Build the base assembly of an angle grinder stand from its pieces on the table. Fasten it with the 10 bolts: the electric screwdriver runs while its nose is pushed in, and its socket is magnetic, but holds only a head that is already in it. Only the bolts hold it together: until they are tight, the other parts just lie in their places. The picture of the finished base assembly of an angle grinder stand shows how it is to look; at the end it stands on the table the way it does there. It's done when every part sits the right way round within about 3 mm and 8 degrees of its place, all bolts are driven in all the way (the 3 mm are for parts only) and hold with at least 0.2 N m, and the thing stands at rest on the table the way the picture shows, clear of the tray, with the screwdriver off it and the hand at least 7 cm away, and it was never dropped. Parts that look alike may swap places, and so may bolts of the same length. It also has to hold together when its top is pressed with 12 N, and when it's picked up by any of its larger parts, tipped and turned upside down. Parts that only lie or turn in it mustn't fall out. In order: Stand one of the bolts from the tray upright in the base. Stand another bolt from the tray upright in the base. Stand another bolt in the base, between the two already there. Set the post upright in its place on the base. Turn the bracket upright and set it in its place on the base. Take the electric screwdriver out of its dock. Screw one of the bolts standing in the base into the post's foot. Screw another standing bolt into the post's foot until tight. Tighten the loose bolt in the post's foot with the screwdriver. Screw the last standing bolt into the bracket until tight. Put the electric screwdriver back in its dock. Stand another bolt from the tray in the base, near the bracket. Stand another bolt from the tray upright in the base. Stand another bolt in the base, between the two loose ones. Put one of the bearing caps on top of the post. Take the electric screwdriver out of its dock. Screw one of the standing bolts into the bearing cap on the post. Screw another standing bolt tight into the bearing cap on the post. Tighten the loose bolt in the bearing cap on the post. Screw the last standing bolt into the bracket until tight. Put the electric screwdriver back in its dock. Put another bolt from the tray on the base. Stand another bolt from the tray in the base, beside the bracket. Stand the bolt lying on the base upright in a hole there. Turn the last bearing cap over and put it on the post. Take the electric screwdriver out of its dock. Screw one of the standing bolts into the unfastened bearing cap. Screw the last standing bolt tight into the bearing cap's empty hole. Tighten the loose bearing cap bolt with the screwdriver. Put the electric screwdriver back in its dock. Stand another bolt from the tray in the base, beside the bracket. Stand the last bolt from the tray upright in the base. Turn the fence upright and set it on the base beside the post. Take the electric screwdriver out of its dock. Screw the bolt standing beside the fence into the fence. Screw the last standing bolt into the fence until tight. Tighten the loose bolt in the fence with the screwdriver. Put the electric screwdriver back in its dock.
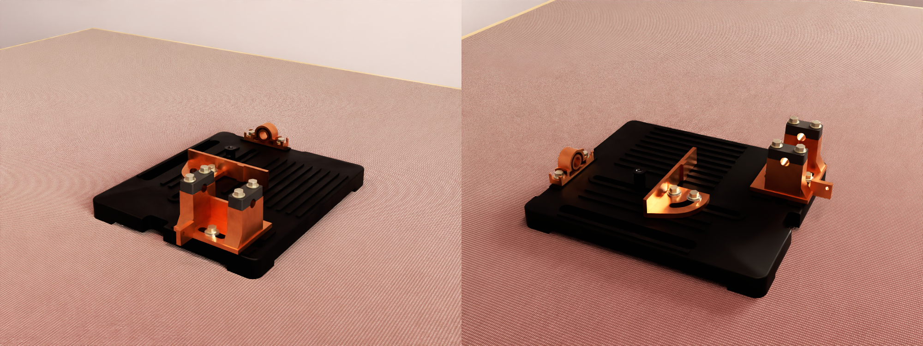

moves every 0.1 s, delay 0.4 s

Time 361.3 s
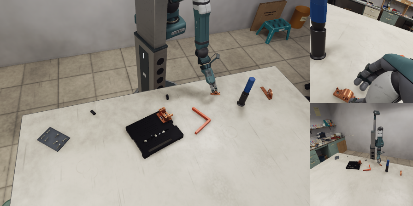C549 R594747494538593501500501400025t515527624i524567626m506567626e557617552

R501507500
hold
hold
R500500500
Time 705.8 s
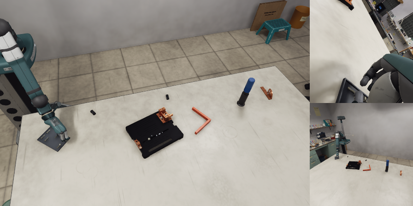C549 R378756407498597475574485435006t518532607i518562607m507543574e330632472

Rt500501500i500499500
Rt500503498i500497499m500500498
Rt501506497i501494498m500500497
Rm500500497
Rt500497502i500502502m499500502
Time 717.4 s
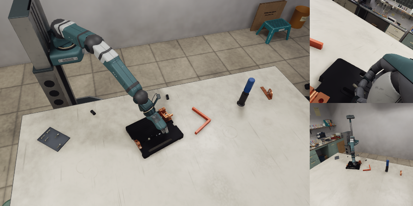C549 R513751419528596507547493412000t519539606i519553608m506545563e423664492

R500500500500500500500
hold
hold
hold
hold
hold
Ri502490494
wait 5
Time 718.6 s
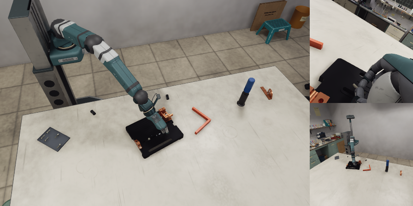C549 R513751419528596507547493412000t519539606i519553608m506545563e423664492

R500501500499498502500
R501501500498495504500
R501502500496492506500
R501503500496490508500
R501503500496490508500
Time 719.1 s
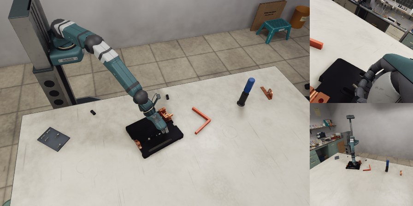C549 R513751419526596507549493413000t519539607i519553608m506545563e424664492

R501503500496490508500t500509494i502490493
R501502500497492506500
R501501500498495504500
R501500500
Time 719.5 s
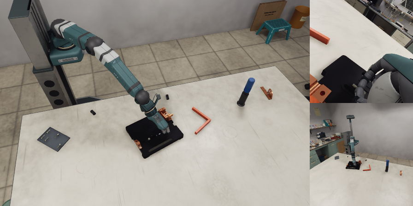C549 R513752419516599504559494420000t519539607i519553608m506545563e424668492

hold
hold
Rt499510495
hold
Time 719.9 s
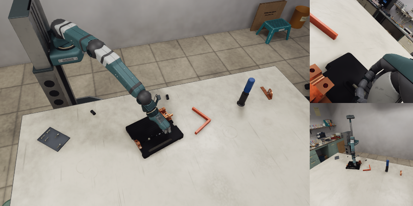C549 R513753418510599502566495425000t519539606i519553608m506545563e425671492

hold
hold
hold
hold
hold
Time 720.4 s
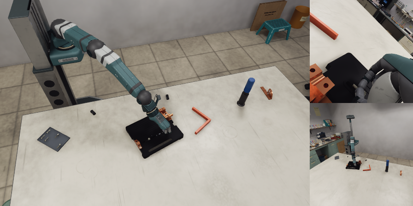C549 R513753419510599502566495425000t518539606i519553608m506545563e425671492

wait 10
R499500500500501499500
R499500501501503497500
R499500501502506494500
R500500501502508492500
R499500501502509491500
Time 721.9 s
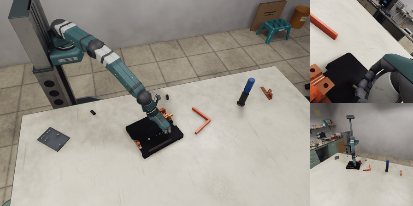C549 R513753419511599502565495424000t518539607i519553608m506545563e425671492

R499501500502506494500
R499502500501503497500
hold
hold
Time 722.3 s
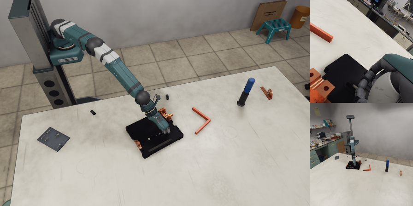C549 R513753419522597503555490417000t518539607i519553608m506545563e424666493

hold
hold
hold
hold
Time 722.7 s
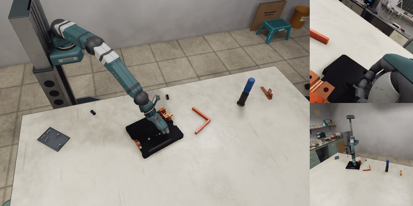C549 R513753419523597504554490417000t518539607i519553608m506545563e424666492

Rt500508496i502492495
Rt500503498i501497498
Rt500499500i500501500
Rt500497500i498503500
Rt500495500i498505500
Rt500492500i498509500m500499505
Rt500494501m500500506
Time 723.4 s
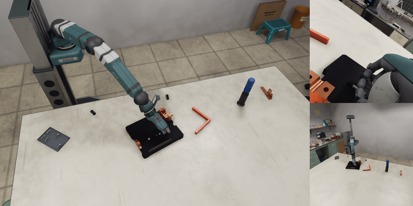C549 R513753419523597504554490417000t518539607i520553608m506545563e424666492

Rt500497500m500500506
Rm500500506
Rm500500502
Rm500500502
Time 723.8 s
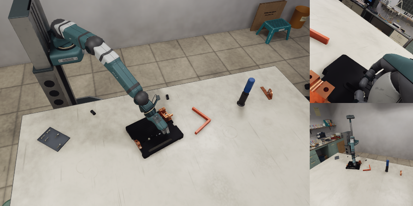C549 R513753419523597504554490417006t518532607i518561608m506544567e424666492

Rm500500502
hold
Rm500500502
Rm500500502
hold
R500499500
R501497500
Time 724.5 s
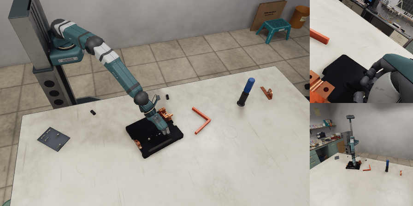C549 R513753419523597504554490417007t518531606i518563608m506544574e424666492

R500493499
R497487498
R495484497500501500500
R495485496
R496491497
hold
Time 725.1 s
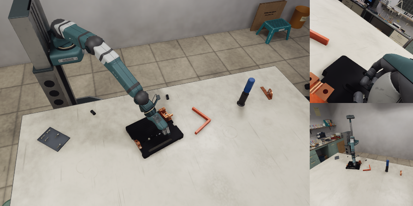C549 R513752419523597504554490417007t518531606i518563608m506544574e424664493

R499499500
hold
R500499500
hold
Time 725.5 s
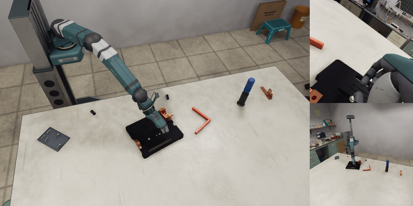C549 R511747417523597503553490416007t518531606i518563608m506544574e423660492

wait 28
R500496500
R500492500
R500485500
R500480501
R499480501
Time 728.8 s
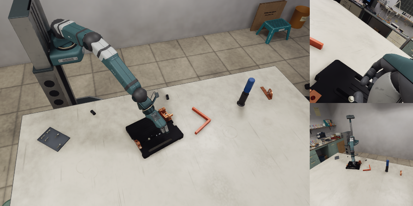C549 R511746417523597503553490416007t518531606i518563608m506544574e422660492

R499483501
R499490500
hold
hold
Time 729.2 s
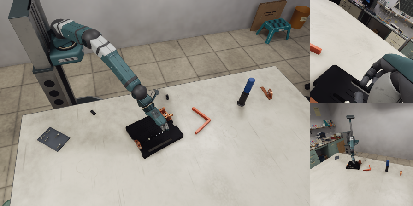C549 R511738418523597503553490416007t518531606i518563608m506544574e422655493

hold
hold
hold
hold
B499500500
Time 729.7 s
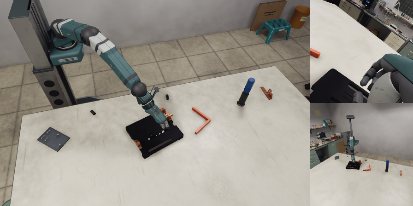C549 R511736418523597503553490416007t518531606i518563608m506544574e421653494

B492500500
B480500500
B466500500
B454500500
B445500500
B438500500
B433500499
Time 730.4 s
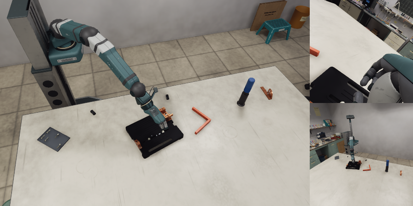C549 R506737416523597503554490416007t518531606i518563608m506544574e414653492

B432500499
B434500499
B438500500
B445500500
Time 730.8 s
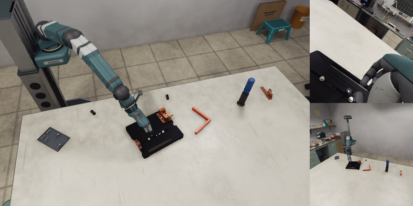C549 R483737411523597503553490416007t518531606i518563608m506544574e390653486

B455500500
B467500500
B479500500
hold
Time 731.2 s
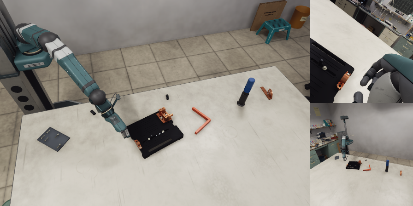C549 R457736404523597503553490416007t518531606i518563608m506544574e365653479

hold
hold
R500500500
hold
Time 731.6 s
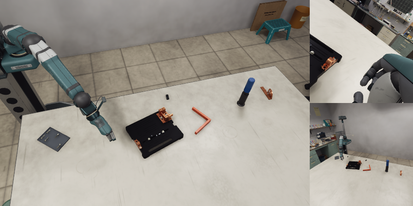C549 R445736401523597503553490416007t518531606i518563608m506544574e356653477

hold
hold
hold
hold
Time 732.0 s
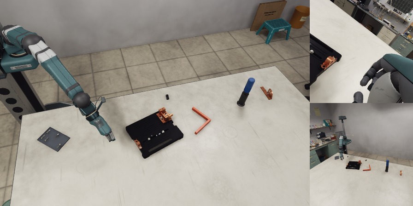C549 R445736401523597503553490416007t518531606i518563608m506544574e356653477

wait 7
R497500500
R492501500500500501500
R482502500499500502500
R473504500499500503500
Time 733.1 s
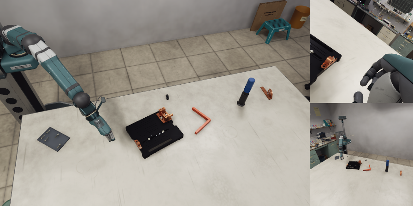C549 R445736401523597503553490416007t518531606i518563608m506544574e356653477

R463506500498500504500
R457507500498500504500
R454507502498500505500
R453507503499499505500
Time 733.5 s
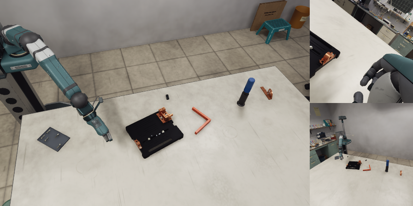C549 R439738401521598502554490416007t518531606i518563608m506544574e354648477

R453508504499499506500
R454509504499499506500
R455509505499499505500
R455508508499500505500
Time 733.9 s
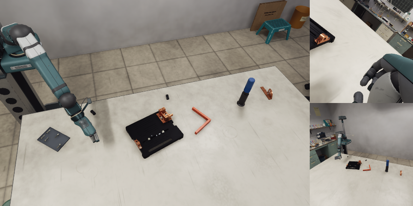C549 R420741401515599499555491417007t518531606i518563608m506544574e347638476

R455508510499499505500
R457509512499499505500
R457509512500499505500
R457509513500499505500
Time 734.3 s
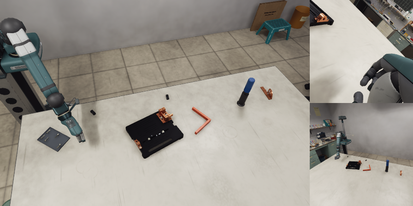C549 R402744404508600497556493417007t518531606i518563608m506544574e341631476

R457508514500499505500
R459508515500499505500
R462508514500499505500
R467506513500499504500
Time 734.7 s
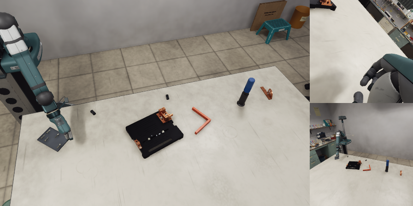C549 R384748409501600496557496418007t518531606i518563608m506544574e335625476

R475505510500500503500
R484503506500500502500
R492502503
hold
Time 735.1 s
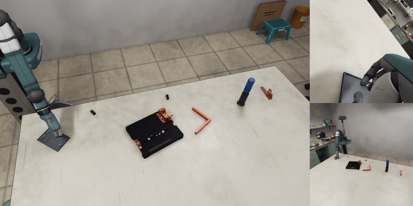C549 R368751415495600495558499419007t518531606i518563608m506544574e329622477

R499500500
hold
hold
hold
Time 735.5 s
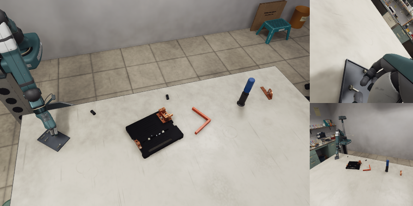C549 R364752417493600495558500419007t518531606i518563608m506544574e328621477

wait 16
R501502499
R503507497
R505512495500499500500
R505515495
R503514497
R501511498
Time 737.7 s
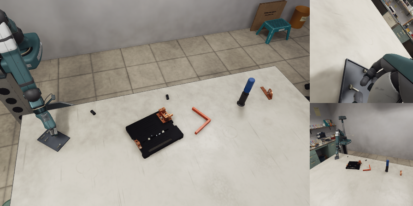C549 R364752417493600495558500419007t518531606i518563608m506544574e328622476

R501506499
R500503500
hold
hold
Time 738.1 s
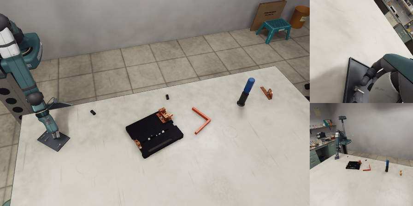C549 R366758415493600495559500419007t518531606i518563608m506544574e330627473

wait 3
Rt500504500i501495500
Rt500505500
Ri501495500
Ri501495500
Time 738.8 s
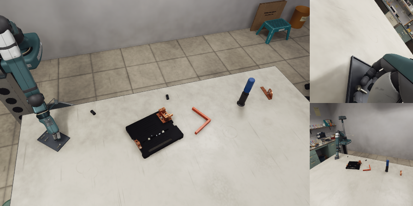C549 R366759415493600495559500419007t518531606i518563608m506544574e331627473

Ri500495500
Rt500501500i500495500
Rt500497500i500495500
Rt500501498i500497498m500500499
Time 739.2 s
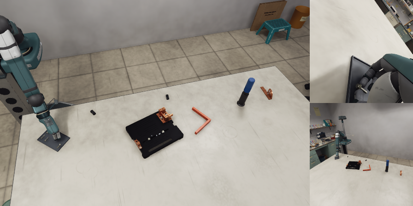C549 R366759415493600495559500419000t518536607i519557608m506544574e331627473

Rt500506496i501495496m500500497
Rt501510494i501494495
Rt501509496m500500497
Rt501508497i501493496m500500497
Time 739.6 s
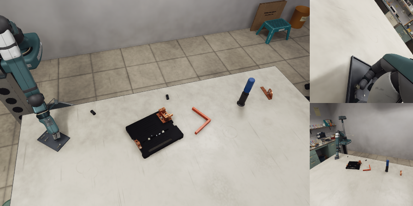C549 R366759415493600495559500419000t518535606i519552608m506544574e331627473

Rm500500497
Ri502492496m500500497
R500499500m500500497
R500497500m500500497
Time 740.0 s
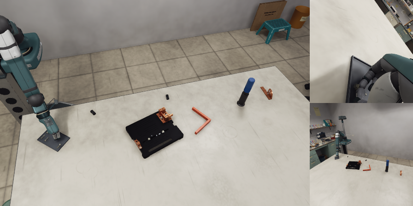C549 R366759415493600495559500419000t518538604i519552607m507544570e331627473

R500494500m500500497
R499489500m500500497
R499487500m500500497
R500489500i502492495m500501498
